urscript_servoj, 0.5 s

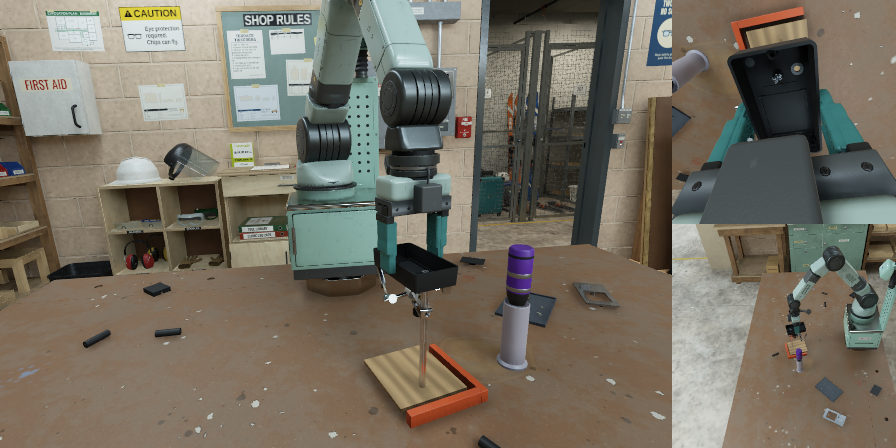R joints -14 31 -1 113 1 36 -3, 429 72 211, -1 0 -100, 28 -96 0, 69. Camera 917 -73 391, -97 7 -24, 8 100 -4
servoj([-0.2491, 0.5415, -0.0180, 1.9690, 0.0126, 0.6324, -0.0604])
rq_move(68)

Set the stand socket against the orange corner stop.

servoj([-0.2513, 0.5662, -0.0149, 1.9668, 0.0140, 0.6102, -0.0594])
rq_move(94)
